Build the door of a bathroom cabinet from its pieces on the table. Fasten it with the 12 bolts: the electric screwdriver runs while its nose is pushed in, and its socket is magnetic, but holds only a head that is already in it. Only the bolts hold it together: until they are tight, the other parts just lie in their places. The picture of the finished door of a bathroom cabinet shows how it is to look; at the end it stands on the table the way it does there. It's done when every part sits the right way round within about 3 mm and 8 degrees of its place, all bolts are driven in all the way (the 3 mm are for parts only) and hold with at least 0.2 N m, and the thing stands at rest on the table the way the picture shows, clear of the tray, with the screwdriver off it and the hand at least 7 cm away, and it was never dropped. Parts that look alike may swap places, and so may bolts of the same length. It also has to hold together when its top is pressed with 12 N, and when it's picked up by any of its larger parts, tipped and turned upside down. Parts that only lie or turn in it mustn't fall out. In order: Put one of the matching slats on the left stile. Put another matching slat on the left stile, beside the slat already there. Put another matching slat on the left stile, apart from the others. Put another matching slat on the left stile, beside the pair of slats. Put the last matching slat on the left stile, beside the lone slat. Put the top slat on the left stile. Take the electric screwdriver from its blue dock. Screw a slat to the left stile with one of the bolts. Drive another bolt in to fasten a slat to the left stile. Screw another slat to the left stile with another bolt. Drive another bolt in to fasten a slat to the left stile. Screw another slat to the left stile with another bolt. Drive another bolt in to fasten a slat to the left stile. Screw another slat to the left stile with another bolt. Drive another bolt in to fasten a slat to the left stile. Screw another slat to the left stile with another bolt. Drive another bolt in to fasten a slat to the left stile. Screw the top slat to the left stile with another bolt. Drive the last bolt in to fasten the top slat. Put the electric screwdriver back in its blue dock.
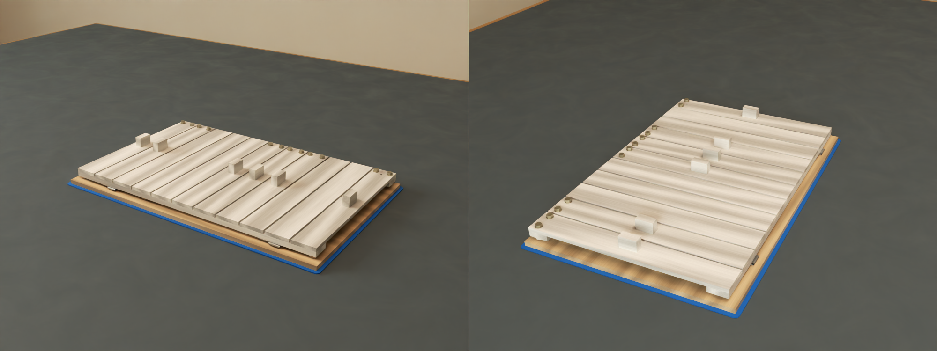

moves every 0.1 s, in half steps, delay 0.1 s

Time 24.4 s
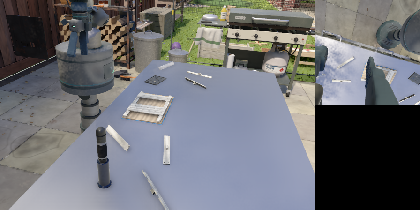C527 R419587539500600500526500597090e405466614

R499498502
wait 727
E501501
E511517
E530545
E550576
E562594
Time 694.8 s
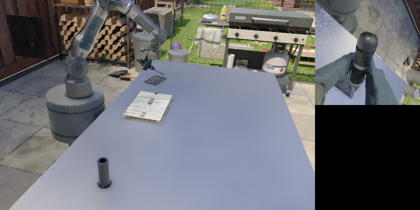C527 R482644672461586533492461592026e433534624

hold
hold
hold
hold
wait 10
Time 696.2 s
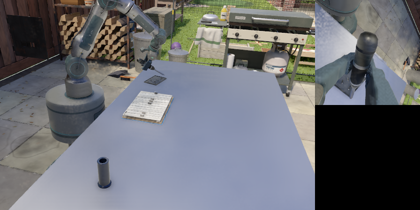C527 R482644672461586533492461592026e433534624

hold
hold
hold
hold
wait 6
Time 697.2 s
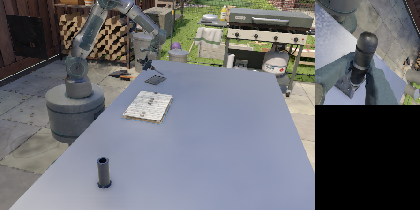C527 R482644672461586533492461592026e433534624

hold
hold
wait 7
R498490496500500500500
R498480492498498504500
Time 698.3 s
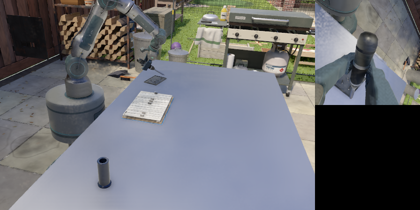C527 R482644672461586533492461592026e433534624

R498468476496492508500
R497460450494486514500
R493458424493482518500
R488460405491480519500
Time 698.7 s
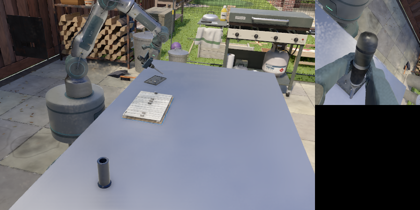C527 R481637665453584528489463592026e434534623

R482466396488478519500
R478468390488478519500
R478470389489480518500
R478470391488480518500
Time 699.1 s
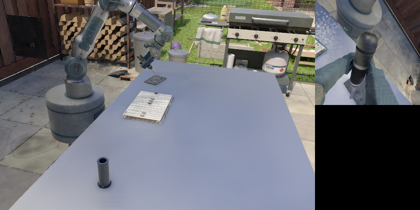C527 R478631644439578514480468593026e436535618

R478472392486480517500
R478472390486480515500
R478474389487482515500
R479478389487482514500
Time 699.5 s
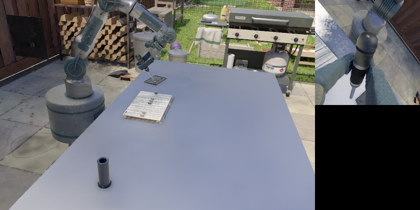C527 R474626622430571500472473592026e436535614

R478480392484480515500
R478478394484480513500
R476478394484480513500
R474480391485480513500
